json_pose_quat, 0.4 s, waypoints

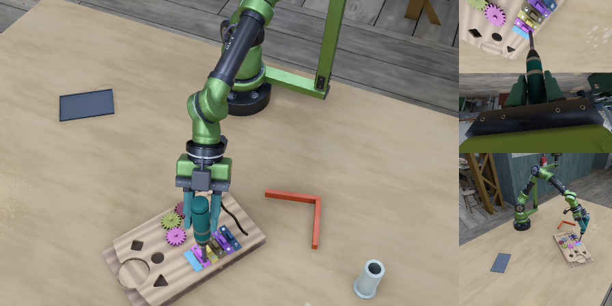R 519 147 194, 53 17 -83, -31 95 0, 37. Camera 936 397 993, -57 -26 -78, -42 91 0
{"arm": {"position": [0.519, 0.147, 0.194], "rotation": [0.287, -0.149, 0.945, 0.044], "gripper": 0.037}}

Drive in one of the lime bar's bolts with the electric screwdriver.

{"arm": {"position": [0.520, 0.146, 0.192], "rotation": [0.287, -0.150, 0.945, 0.043], "gripper": 0.000}}
